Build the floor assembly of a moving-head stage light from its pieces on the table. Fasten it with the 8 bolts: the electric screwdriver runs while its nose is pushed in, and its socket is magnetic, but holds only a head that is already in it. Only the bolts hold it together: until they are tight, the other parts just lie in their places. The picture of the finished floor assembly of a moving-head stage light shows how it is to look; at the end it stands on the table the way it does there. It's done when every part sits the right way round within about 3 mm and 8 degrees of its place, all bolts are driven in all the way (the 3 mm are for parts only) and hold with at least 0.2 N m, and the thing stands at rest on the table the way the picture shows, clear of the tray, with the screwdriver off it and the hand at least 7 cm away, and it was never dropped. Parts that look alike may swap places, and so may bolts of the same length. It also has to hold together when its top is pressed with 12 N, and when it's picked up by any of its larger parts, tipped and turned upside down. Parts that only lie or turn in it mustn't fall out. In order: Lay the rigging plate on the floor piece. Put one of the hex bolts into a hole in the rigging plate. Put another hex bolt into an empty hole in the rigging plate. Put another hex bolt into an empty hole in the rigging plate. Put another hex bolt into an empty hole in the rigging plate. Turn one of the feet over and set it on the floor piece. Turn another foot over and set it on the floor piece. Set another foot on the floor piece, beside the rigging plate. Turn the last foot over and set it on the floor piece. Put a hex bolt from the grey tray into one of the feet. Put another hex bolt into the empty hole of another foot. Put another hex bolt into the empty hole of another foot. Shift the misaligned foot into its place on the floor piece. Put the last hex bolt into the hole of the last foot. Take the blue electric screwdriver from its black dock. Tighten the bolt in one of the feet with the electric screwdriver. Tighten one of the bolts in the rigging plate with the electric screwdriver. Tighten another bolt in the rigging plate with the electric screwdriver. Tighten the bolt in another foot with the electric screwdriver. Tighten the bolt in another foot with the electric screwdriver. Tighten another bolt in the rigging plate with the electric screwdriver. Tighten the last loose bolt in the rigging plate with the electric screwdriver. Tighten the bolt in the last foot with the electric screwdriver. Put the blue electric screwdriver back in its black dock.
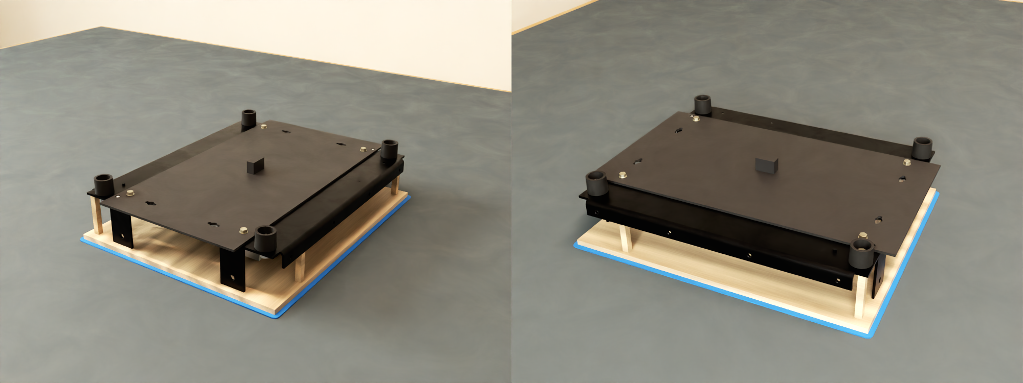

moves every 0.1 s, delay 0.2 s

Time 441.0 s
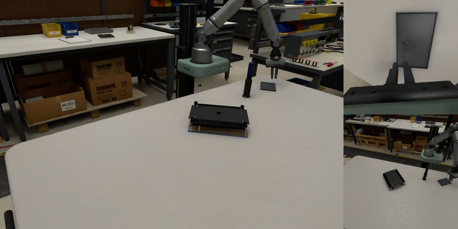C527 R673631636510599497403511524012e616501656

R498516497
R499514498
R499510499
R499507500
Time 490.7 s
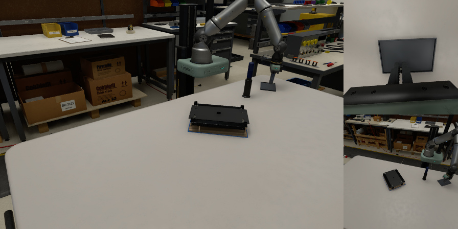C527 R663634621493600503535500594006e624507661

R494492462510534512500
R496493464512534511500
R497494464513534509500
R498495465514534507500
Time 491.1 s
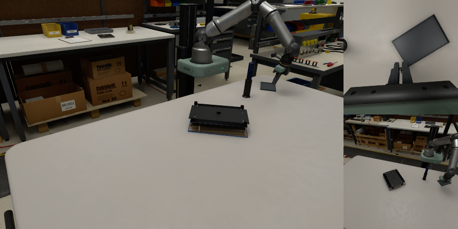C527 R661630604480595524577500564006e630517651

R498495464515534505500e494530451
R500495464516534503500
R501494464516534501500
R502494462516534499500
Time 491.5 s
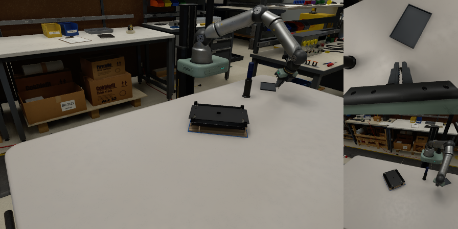C527 R660627586494583555600500510006e628533624

R503495461515534497500
R504495460515535495500
R504494459514535492500
R503493458513535490500
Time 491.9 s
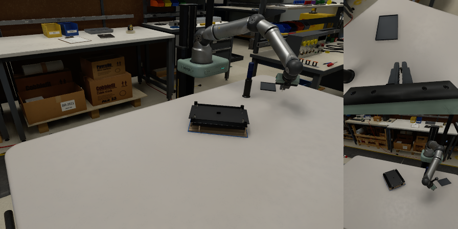C527 R661625571524570567594501465006e619541609

R503493458512535489500e474503479
R503494458510533489500
R502496464507528490500
R501497472504521492500
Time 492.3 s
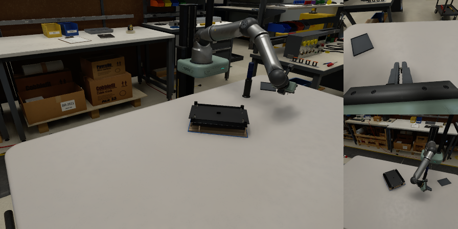C527 R662622552566550555563501423006e606544596

R501499485502511496500
hold
R500500500500501500500
hold
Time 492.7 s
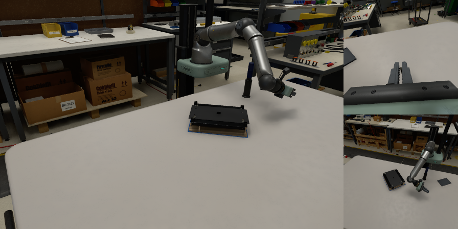C527 R662621542583540539542501409006e600544592

hold
hold
B500496500
B500487500
B500477500
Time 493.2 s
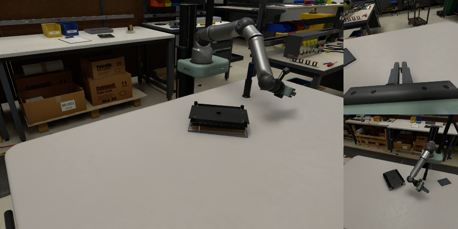C527 R662620542583540539542501409006e600544592

B500468500
B500460501
B499452501
B499446501
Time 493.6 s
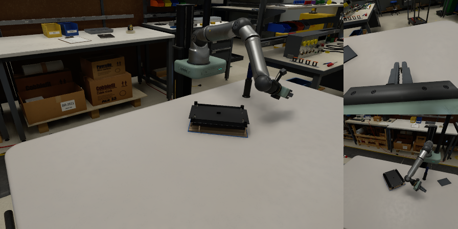C527 R653620536583540539542501409006e588544584

B500440501
B500437501
B499434501
B499433501
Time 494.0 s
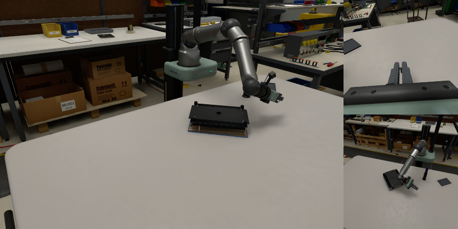C527 R633621522583540539542501409006e568544569

B500433500
B499435500
B499438501
B500442501
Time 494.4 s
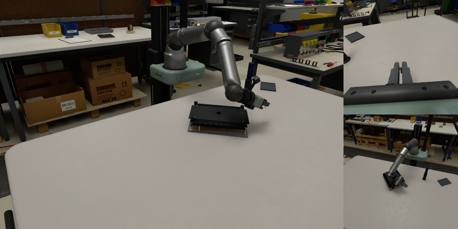C527 R611621507583540539542501409006e549544556

B499448501
B499455501
B500462501
B500471500
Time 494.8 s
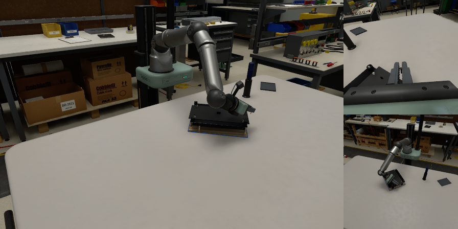C527 R590621492583540539543501410006e528544542

B499480500
B499489500
hold
hold
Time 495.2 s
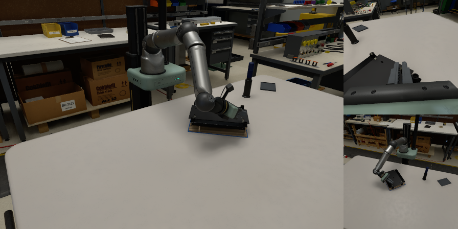C527 R579621485583540540543501410006e517544534

hold
hold
hold
hold
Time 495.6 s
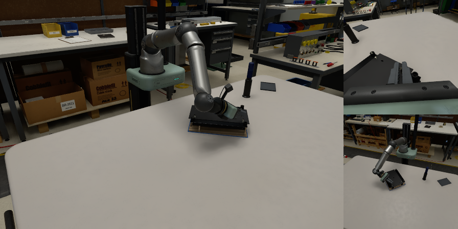C527 R579620484583540539543501410006e516544534

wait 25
R500500499
R503500492
R506501484499500499500
R507503482
R506505485499500499500
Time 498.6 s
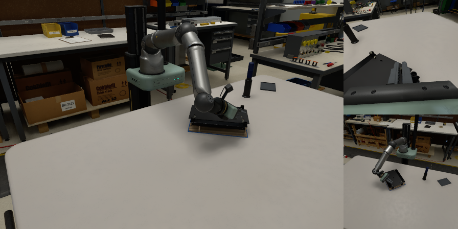C527 R580621482582540540543501410006e516547532

R504506491
R502507497
R501505500
R500503500
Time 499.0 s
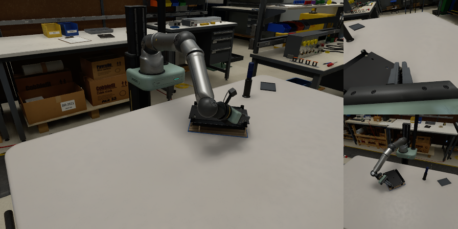C527 R582623477583540539543499410006e514553530

hold
R500501500
R500501499
R500502499
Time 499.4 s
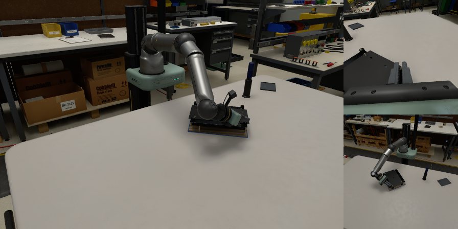C527 R582624477583540539543499410006e514555529

R501501500
hold
R501502501
R501501501501500498500
R500501501503500494500
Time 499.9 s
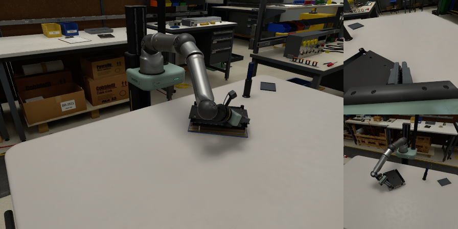C527 R582624476583540539543499410006e514555529

R498500500504500491500
R497499498505500490500
R498500498505500490500
R498501499505500490500
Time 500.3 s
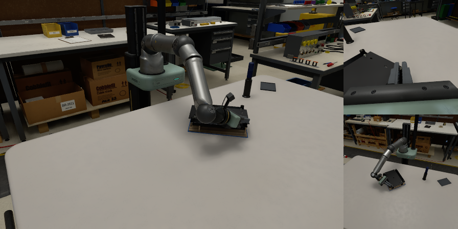C527 R582625477586532540543499410006e512558528

R498499499504500492500
R498499499502500495500
hold
hold
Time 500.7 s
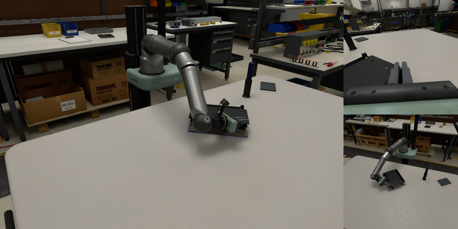C527 R581625476589517542543499410006e508566525

hold
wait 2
R500500500500500500515
R500500500500500500507
hold
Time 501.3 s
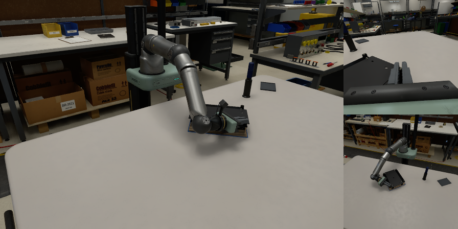C527 R581624476589515542543499410006e508567525

hold
hold
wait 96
R500498500
R501488500
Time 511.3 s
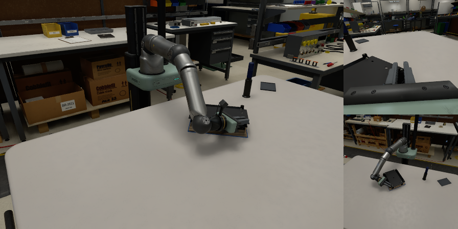C527 R581624476589515542543499410013e508567525

R502477503500499501500
R504470516498494505500e513466511
R508469530495489509500
R511474540492485512500
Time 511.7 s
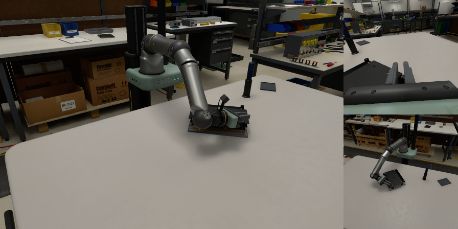C527 R581618477588516544544499410013e508562525

R511481544491483513504
R512484546490481513500
R512485547489481513506
R512486547488481512500
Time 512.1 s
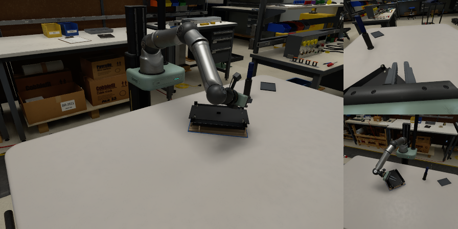C527 R586607495572537559564499423017e518544535

R511486548487481511503
R511487547486481510500e523474542
R511486545485481509504
R512487544485481508500
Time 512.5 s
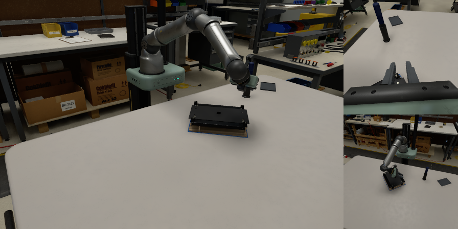C527 R592600515545559566583499444024e528530549

R512486543484481507504
R513486544484481505500
R514486544484481504504
R514486544483481503500
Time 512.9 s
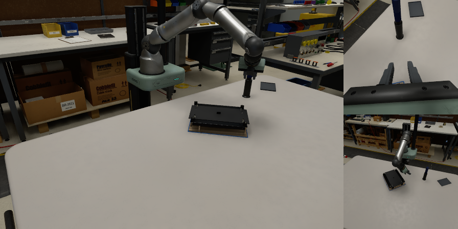C527 R597594535519578559596499470032e536520568

R515485545483481502504e504482549
R514485544483481501500
R514488543483481500505
R516488543483481498500
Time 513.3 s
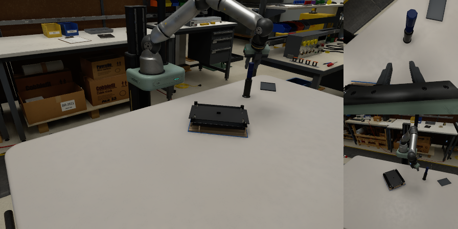C527 R604588555501592540600499500040e539511589

R518489545483481497500
R518493544483481495500
R517499540485482495500
R512508527490488496500
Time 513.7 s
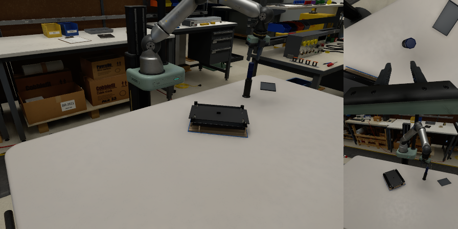C527 R611583574496599514596500529045e537504607

R507514513495494498504
R502510504
R501504501500500499497
hold
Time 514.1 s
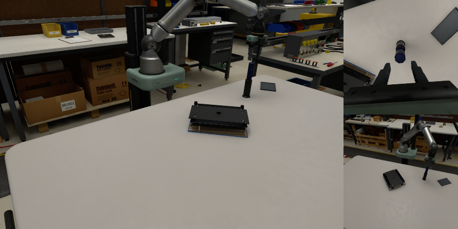C527 R616587585500600500590500544049e535503618

R499500500500500500500
hold
hold
hold
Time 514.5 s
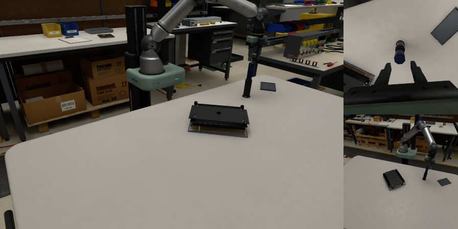C527 R616587585500600500590500544046e535503618

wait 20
R499507503500499500500
R497516506500498500500
R497523505500498500500
R498525501e507507504
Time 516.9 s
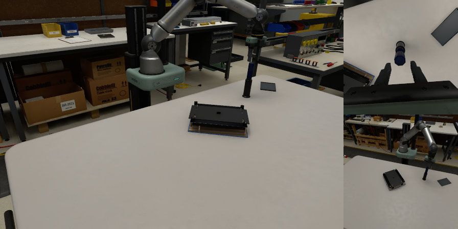C527 R615589585500600500589500545046e535503619

R499524499
R500521500
R500512499
hold
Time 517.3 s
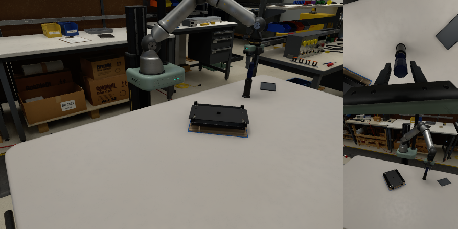C527 R614600586500600500589500546046e538505620

hold
R500500501500500500460
R500500501500500500460
R500500500500500500466
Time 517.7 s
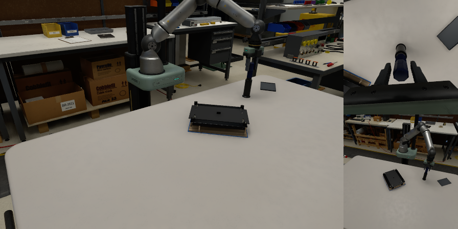C527 R615602586500600500589500546046e539506620

hold
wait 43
R500494500
R500484500
R500473500
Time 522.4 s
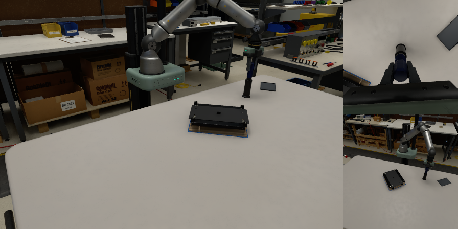C527 R615602586500600501589500546029e539506620

R501466500
R500464500
R500463500
R499463500500499500500
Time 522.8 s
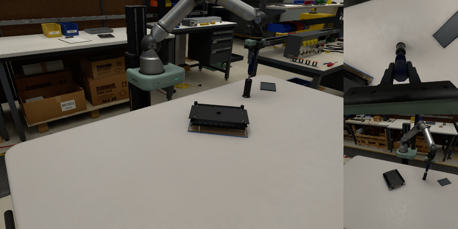C527 R615589586500600500589500546029e535503619

R498463499
R489472492500490500500
R475486481500476500500e480484492
R464498474500467500500
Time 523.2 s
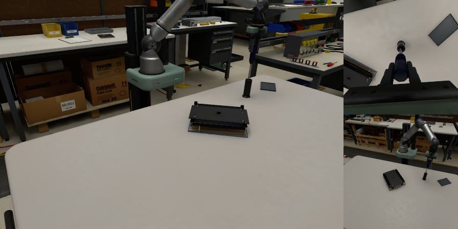C527 R613573585500600500585500552029e529498617

R460503474500465500500
R460505475500465501500
R461505475500464501500
R461505474500464500500
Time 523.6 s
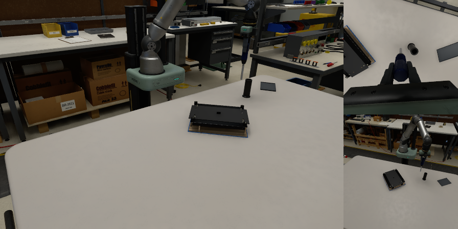C527 R598573575500600501554499584029e520491613

R461505474500464500500
R461506474500464500500
R461506474500464501500
R460505474500464501500
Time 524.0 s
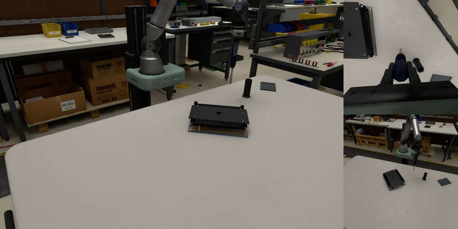C527 R580576564500600501502499600029e508485607

R461505474500464500500
R461506474500464500500
R461506473500464500500
R462505473500464500500
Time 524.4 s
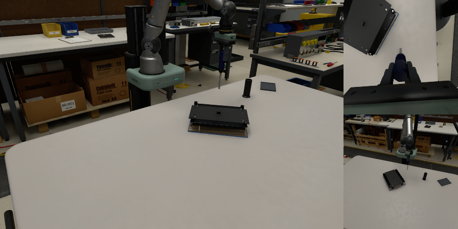C527 R562579552499600501449499586029e499482602

R461505474499464500500
R461506475499465500500
R462506476500465500500
R468504479500470500500
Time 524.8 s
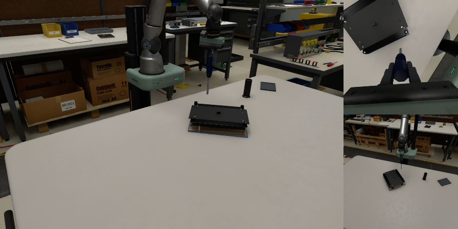C527 R545582541499600500411499546029e491480599

R475502483500477500500
R485500490500485501500
hold
hold
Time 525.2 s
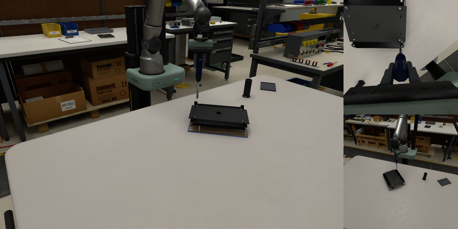C527 R531584532499600501400499505029e488480597

hold
hold
R500499500
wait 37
R500502499
R499506497e507501499
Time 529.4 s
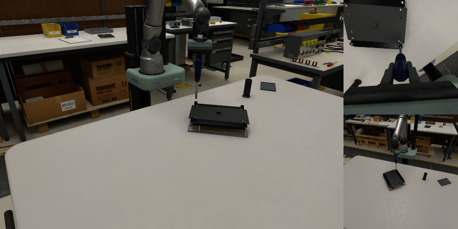C527 R531583532499600500400499505029e488480597

R499507496
R500504498
hold
hold
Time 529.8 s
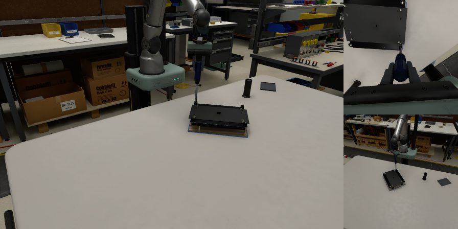C527 R531586531498600501400498505029e490480596

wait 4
R500500500
R501501501
R501501501
R500501501
R500500500
